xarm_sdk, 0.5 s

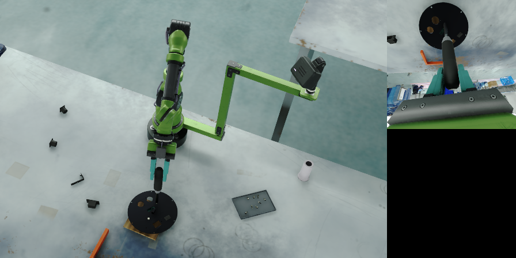R 356 115 970, 57 16 -81, -28 96 0, 33. Camera 1297 494 2383, -64 -19 -75, -37 92 9
arm.set_servo_cartesian([355.9, 115.2, 970.3, -179.7, 36.2, -163.4])
arm.set_gripper_position(297)

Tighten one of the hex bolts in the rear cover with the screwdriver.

arm.set_servo_cartesian([355.8, 114.9, 973.7, -180.0, 36.1, -163.5])
arm.set_gripper_position(3)
